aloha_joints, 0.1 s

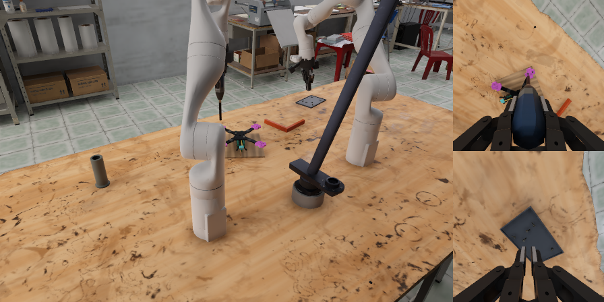R joints -31 53 -21 68 26 70 70, 572 -570 852, -16 -9 -98, 89 -44 -10, 8. L joints 40 33 9 72 -6 75 -68, 494 17 1009, -1 -1 -100, 60 -80 0, 34. Camera -542 664 1433, 72 -47 -52, -55 -84 0
[0.704, 0.579, 0.159, 1.253, -0.104, 1.314, -1.194, 0.40, -0.536, 0.923, -0.365, 1.193, 0.454, 1.228, 1.226, 0.09]

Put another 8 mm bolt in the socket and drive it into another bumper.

[0.704, 0.579, 0.159, 1.250, -0.105, 1.317, -1.194, 0.28, -0.518, 0.964, -0.305, 1.142, 0.503, 1.196, 1.185, 0.11]
